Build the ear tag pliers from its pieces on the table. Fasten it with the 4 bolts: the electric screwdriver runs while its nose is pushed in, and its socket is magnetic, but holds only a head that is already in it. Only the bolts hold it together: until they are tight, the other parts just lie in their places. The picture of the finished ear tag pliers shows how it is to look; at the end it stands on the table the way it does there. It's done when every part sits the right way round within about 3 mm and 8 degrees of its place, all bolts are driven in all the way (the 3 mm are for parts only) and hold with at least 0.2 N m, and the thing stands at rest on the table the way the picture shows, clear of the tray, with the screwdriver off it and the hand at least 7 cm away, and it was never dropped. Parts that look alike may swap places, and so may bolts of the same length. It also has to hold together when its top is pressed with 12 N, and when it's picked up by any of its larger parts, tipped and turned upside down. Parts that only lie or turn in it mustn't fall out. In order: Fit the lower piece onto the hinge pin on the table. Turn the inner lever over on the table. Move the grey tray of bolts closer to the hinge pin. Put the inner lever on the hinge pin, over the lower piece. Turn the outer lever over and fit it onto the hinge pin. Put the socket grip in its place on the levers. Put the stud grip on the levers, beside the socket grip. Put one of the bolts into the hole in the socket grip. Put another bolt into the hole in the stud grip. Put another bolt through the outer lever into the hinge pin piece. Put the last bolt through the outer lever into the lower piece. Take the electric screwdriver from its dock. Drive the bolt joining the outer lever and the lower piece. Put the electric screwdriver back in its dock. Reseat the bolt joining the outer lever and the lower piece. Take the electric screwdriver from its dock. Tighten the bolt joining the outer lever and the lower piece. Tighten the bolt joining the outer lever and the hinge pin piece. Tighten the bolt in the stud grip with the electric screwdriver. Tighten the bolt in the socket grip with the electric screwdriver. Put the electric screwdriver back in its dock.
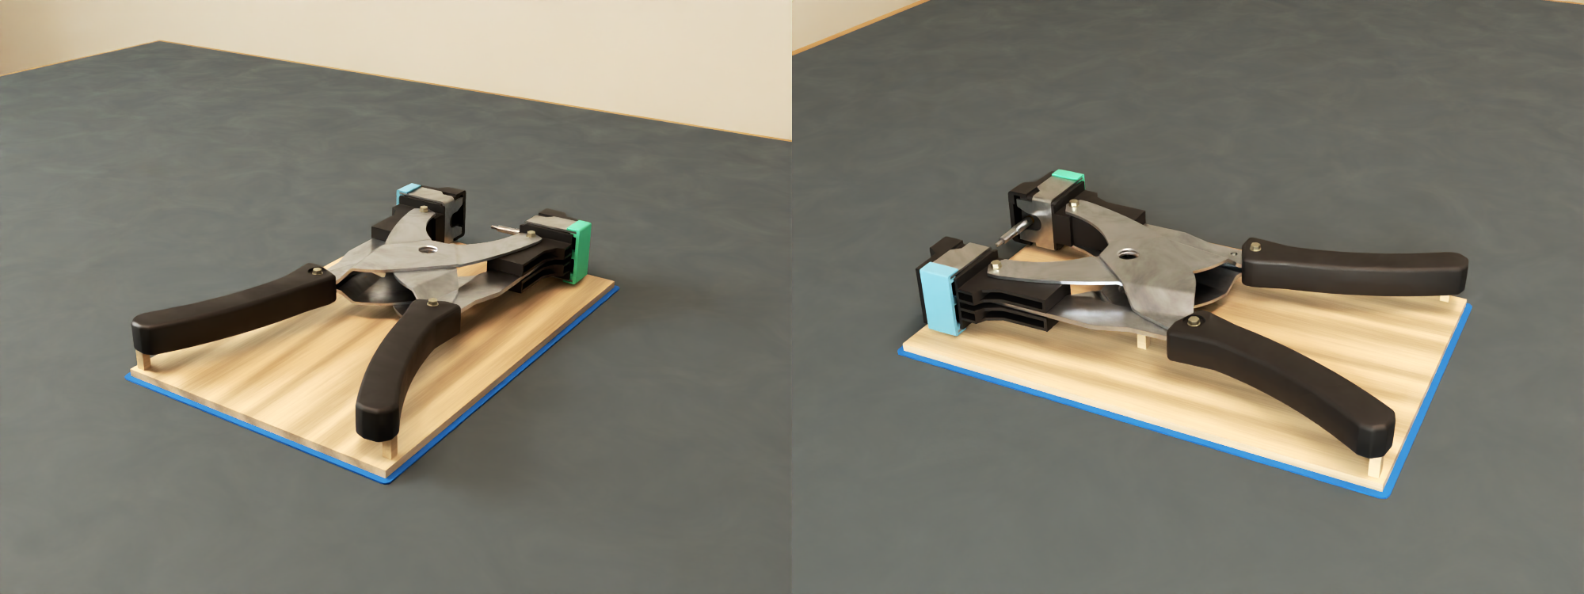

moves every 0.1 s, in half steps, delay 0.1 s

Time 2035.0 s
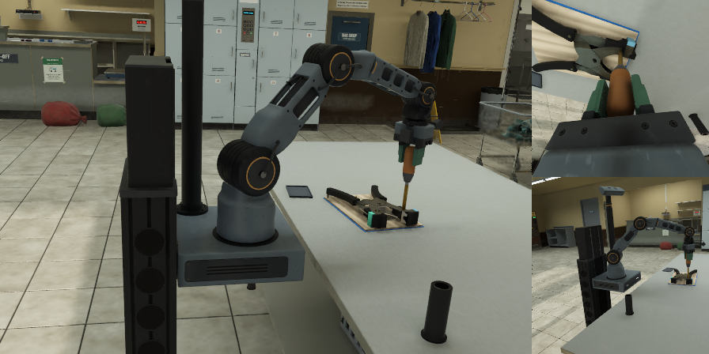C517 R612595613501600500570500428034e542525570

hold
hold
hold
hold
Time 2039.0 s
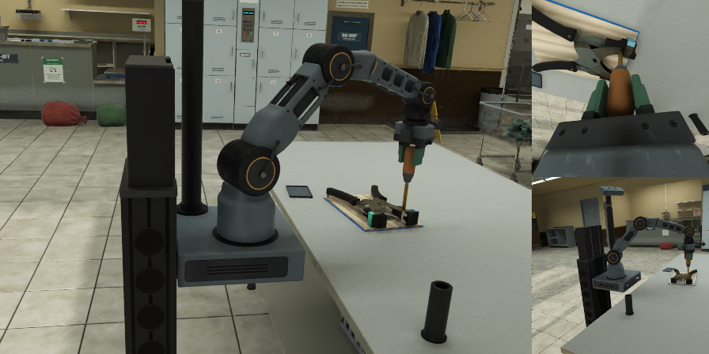C517 R612595613501600500570500428034e542525570

hold
hold
hold
hold
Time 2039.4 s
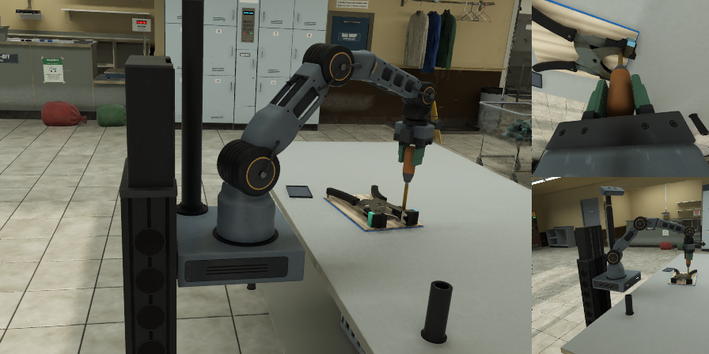C517 R612595613501600500570500428034e542525570

hold
hold
hold
hold
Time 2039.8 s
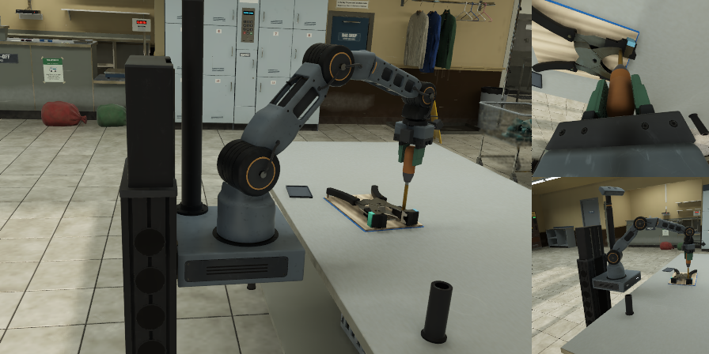C517 R612595613501600500570500428034e542525570

hold
hold
hold
hold
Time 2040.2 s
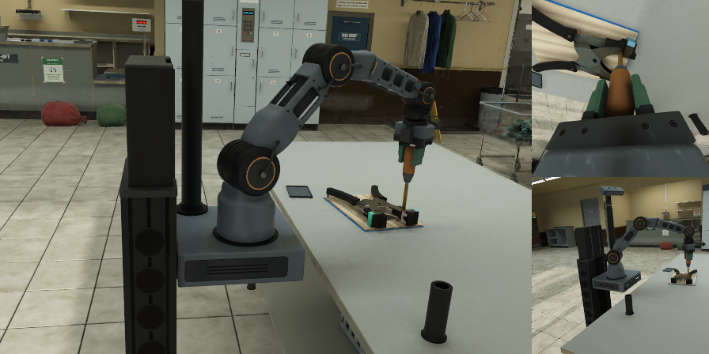C517 R612595613501600500570500428034e542525570

hold
hold
hold
hold
